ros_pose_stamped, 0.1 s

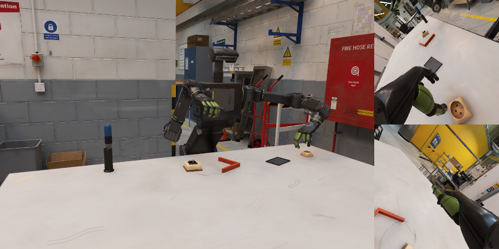R 501 -268 244, 34 -1 -94, 91 27 33, 0, tips 65 96 80, 23 81 105, 5 84 111, -14 79 106, -31 68 91. L 498 307 71, -1 0 -100, -3 100 0, 64, tips 15 -7 124, 23 -86 125, 6 -86 125, -10 -40 66, -21 -39 60. Base. Camera 1670 -799 468, -92 33 -19, 33 94 1
right_pose: {position: {x: 0.5010, y: -0.2677, z: 0.2438}, orientation: {x: 0.596, y: 0.784, z: 0.103, w: 0.140}}
right_gripper: {position: 0.0000}
right_thumb: {thumb_x: 0.0647, thumb_y: 0.0956, thumb_z: 0.0796}
right_index: {index_x: 0.0233, index_y: 0.0808, index_z: 0.1051}
right_middle: {middle_x: 0.0053, middle_y: 0.0843, middle_z: 0.1107}
right_ring: {ring_x: -0.0135, ring_y: 0.0788, ring_z: 0.1060}
right_little: {little_x: -0.0315, little_y: 0.0684, little_z: 0.0912}
left_pose: {position: {x: 0.4979, y: 0.3067, z: 0.0712}, orientation: {x: 0.017, y: -1.000, z: 0.000, w: 0.003}}
left_gripper: {position: 0.0640}
left_thumb: {thumb_x: 0.0148, thumb_y: -0.0070, thumb_z: 0.1242}
left_index: {index_x: 0.0233, index_y: -0.0860, index_z: 0.1253}
left_middle: {middle_x: 0.0061, middle_y: -0.0860, middle_z: 0.1253}
left_ring: {ring_x: -0.0097, ring_y: -0.0402, ring_z: 0.0663}
left_little: {little_x: -0.0212, little_y: -0.0390, little_z: 0.0598}
base: {forward: 0.0000, left: 0.0000, turn_left: 0.000}

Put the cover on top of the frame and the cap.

right_pose: {position: {x: 0.5001, y: -0.2683, z: 0.2444}, orientation: {x: 0.597, y: 0.783, z: 0.104, w: 0.140}}
right_thumb: {thumb_x: 0.0647, thumb_y: 0.0956, thumb_z: 0.0795}
right_index: {index_x: 0.0236, index_y: 0.0811, index_z: 0.1051}
right_middle: {middle_x: 0.0053, middle_y: 0.0844, middle_z: 0.1108}
right_ring: {ring_x: -0.0135, ring_y: 0.0786, ring_z: 0.1059}
right_little: {little_x: -0.0315, little_y: 0.0684, little_z: 0.0913}
left_pose: {position: {x: 0.4973, y: 0.3064, z: 0.0719}, orientation: {x: 0.018, y: -1.000, z: -0.001, w: 0.002}}
left_gripper: {position: 0.0639}
left_thumb: {thumb_x: 0.0149, thumb_y: -0.0071, thumb_z: 0.1239}
left_index: {index_x: 0.0233, index_y: -0.0862, index_z: 0.1253}
left_middle: {middle_x: 0.0061, middle_y: -0.0861, middle_z: 0.1253}
left_ring: {ring_x: -0.0097, ring_y: -0.0406, ring_z: 0.0656}
left_little: {little_x: -0.0209, little_y: -0.0390, little_z: 0.0599}
base: {forward: 0.0054, left: 0.0211, turn_left: 0.000}
